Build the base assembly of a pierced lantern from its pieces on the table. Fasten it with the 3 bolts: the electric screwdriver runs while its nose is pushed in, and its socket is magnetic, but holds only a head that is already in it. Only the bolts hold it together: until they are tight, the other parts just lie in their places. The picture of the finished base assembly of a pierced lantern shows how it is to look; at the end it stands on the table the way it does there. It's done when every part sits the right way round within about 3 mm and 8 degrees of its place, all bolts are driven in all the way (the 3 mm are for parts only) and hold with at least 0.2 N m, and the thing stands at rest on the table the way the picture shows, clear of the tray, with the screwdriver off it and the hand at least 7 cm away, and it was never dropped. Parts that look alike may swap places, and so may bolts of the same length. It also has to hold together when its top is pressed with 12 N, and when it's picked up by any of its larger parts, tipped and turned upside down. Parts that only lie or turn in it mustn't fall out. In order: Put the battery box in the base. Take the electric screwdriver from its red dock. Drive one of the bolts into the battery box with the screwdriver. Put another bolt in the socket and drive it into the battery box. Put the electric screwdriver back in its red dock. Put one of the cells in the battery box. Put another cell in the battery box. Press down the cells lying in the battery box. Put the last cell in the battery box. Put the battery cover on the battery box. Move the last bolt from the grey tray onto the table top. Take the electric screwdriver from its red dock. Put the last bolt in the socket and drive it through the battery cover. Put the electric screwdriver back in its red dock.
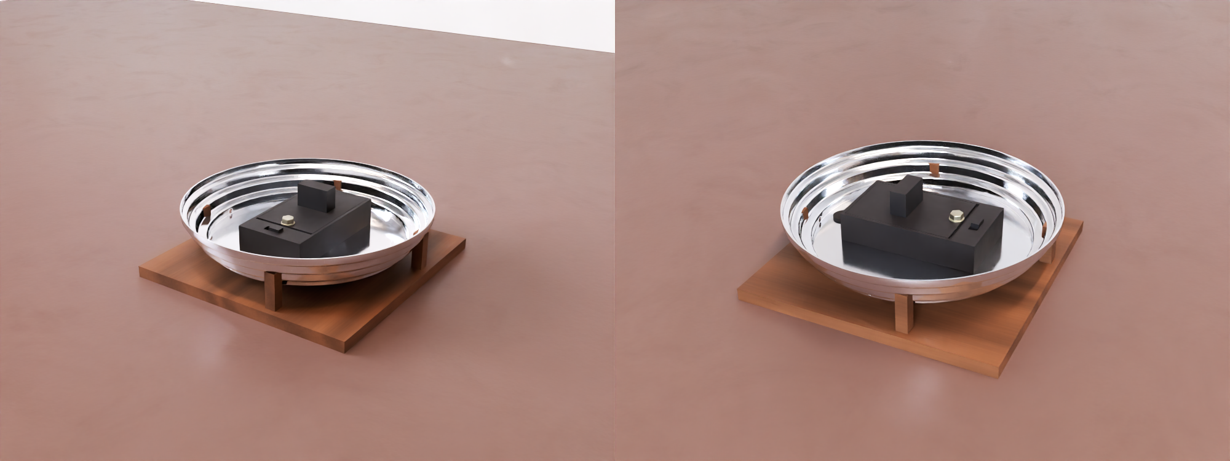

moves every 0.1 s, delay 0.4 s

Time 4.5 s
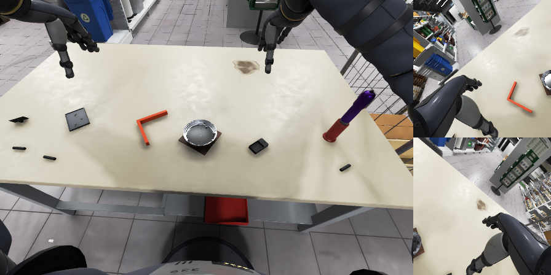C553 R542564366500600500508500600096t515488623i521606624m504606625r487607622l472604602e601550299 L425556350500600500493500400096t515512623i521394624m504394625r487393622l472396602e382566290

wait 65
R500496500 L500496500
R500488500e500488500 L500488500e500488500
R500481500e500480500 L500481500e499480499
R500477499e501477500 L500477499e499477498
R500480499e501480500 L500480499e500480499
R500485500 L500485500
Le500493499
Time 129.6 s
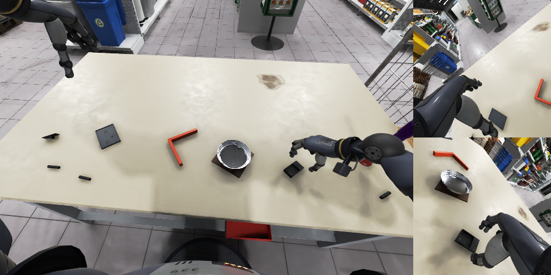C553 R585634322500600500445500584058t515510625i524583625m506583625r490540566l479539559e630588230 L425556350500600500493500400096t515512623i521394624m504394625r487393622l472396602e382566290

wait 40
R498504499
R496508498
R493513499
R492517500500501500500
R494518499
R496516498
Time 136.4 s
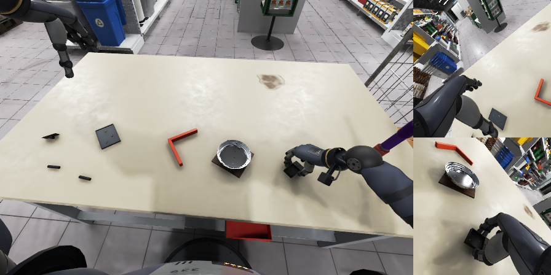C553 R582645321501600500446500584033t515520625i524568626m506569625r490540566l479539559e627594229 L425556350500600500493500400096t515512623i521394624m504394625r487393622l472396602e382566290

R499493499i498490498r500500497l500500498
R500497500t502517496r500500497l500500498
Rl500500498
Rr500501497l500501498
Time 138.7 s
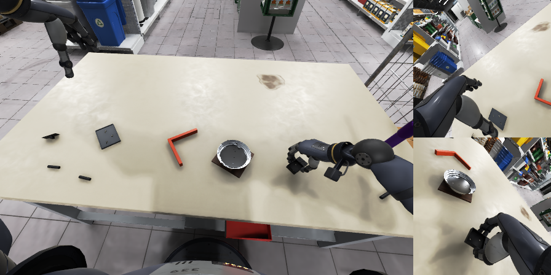C553 R581638321500600500446500584031t515522624i524569626m506569625r490543556l478542551e629591229 L425556350500600500493500400096t515512623i521394624m504394625r487393622l472396602e382566290

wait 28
R500498500500499500500
R501494500499497499500
R503488500499493498500
R505481501499486497500
R506474503498480496500
R504469503498475495500
R501468503498471495500
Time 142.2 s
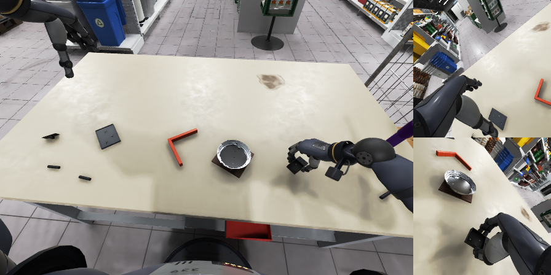C553 R582637321501600500444501583031t515522624i524569626m506569625r490543556l478542551e630590230 L425556350500600500493500400096t515512623i521394624m504394625r487393622l472396602e382566290

R498470505499468496500
R494474506500468496500
R488477505501468497500
R483480504501468497500
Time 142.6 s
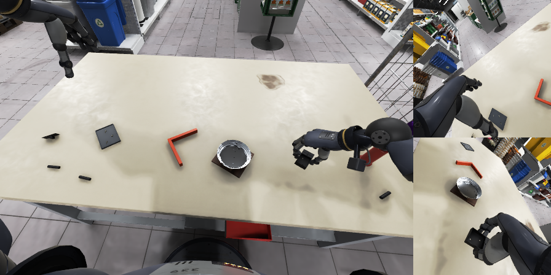C553 R584626322507600499423507564031t515522624i524569626m506569625r490543556l478542551e631586237 L425556350500600500493500400096t515512623i521394624m504394625r487393622l472396602e382566290

R480486504502468498500
R478491504503468498500
R477496503503468498500
R477499504503469498500e488492527
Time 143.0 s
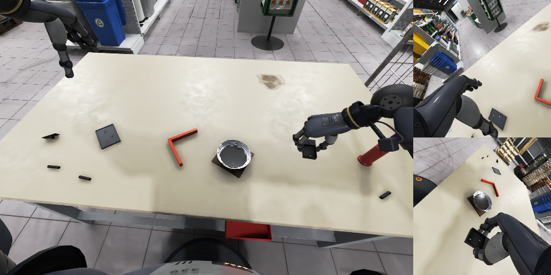C553 R580613324513599505402512515031t515522624i524569626m506569625r490543556l478542551e627587255 L425556350500600500493500400096t515512623i521394624m504394625r487393622l472396602e382566290

R477501504502469499500e492484525
R477502504502469499500e492483525
R477504504503468499500e491483525
R478505504503468499500e489484524
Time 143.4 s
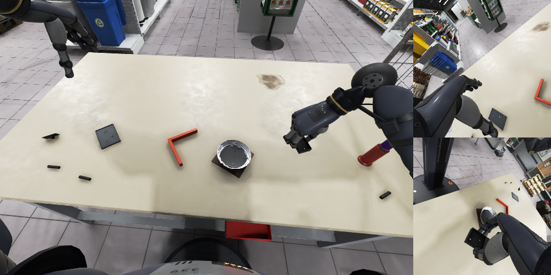C553 R572610326512598514405515473031t515522624i524569626m506569625r490543556l478542551e621588265 L425556350500600500493500400096t515512623i521394624m504394625r487393622l472396602e382566290

R479506503502468499500e487483523
R479507502501468499500e487480523
R479508503501469498500e484480524
R478509504501469498500e481482525
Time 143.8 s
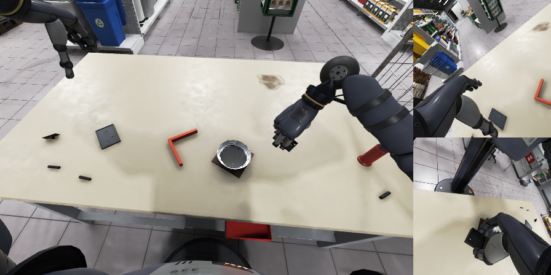C553 R561611328504597523433520429031t515522624i524569626m506569625r490543556l478542551e616579279 L425556350500600500493500400096t515512623i521394624m504394625r487393622l472396602e382566290

R478510504500468498500e478479525
R478511504499468497500e475477525
R477511505498468496500e470479525
R477511504498469496500e466483524
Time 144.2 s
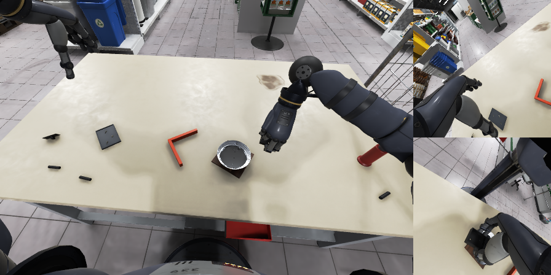C553 R552615330496597525468522408031t515522624i524569626m506569625r490543556l478542551e611574287 L425557350500600500493500400096t515512623i521394624m504394625r487393622l472396602e382567290

R477511503497469495500e463482522
R478512503496469494500e459483521
R478514504494470493500e454486519
R478516505494472493500
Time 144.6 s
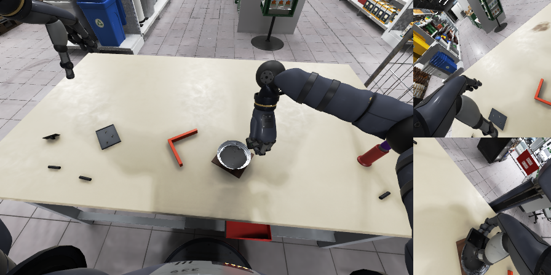C553 R541620332489598518522520405031t515522624i524569626m506569625r490543556l478542551e596563301 L425556350500600500493500400096t515512623i521394624m504394625r487393622l472396602e382566290

R479517504495476493500
R482518501495481494500
R486514501497488496500
R491510501498493497500
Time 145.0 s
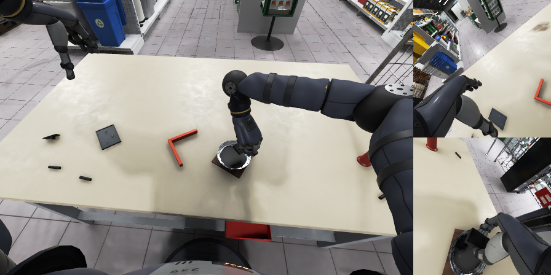C553 R531627333493600506564509423031t515522624i524569626m506569625r490543556l478542551e578559309 L425557350500600500493500400096t515512623i521394624m504394625r487393622l472396602e382567290

R496505500
hold
hold
hold
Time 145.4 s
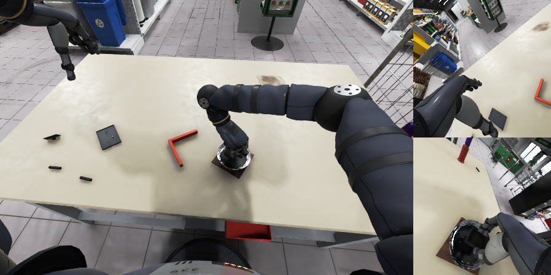C553 R524634334500600498581499441031t515522624i524569626m506569625r490543556l478542551e565563311 L425558350500600500493500400096t515512623i521394624m504394625r487393622l472396602e382567290

hold
hold
hold
hold
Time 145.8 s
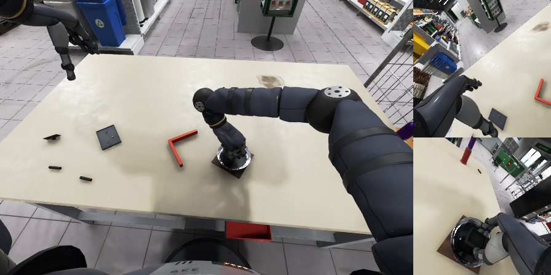C553 R524635334501600498582498443031t515522624i524569626m506569625r490543556l478542551e565563311 L425557350500600500493500400096t515512623i521394624m504394625r487393622l472396602e382567290

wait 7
Rt501517496
hold
hold
Rm500492498
Ri500490497
hold
hold
hold
hold
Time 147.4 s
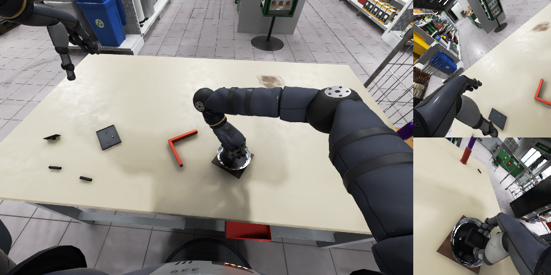C553 R524635334501600498582498442031t514522624i524568626m506569625r490543556l478542551e565563311 L425557350500600500493500400096t515512623i521394624m504394625r487393622l472396602e382567290

Rt502518496i498491498m499492497
hold
hold
hold
Ri499490497
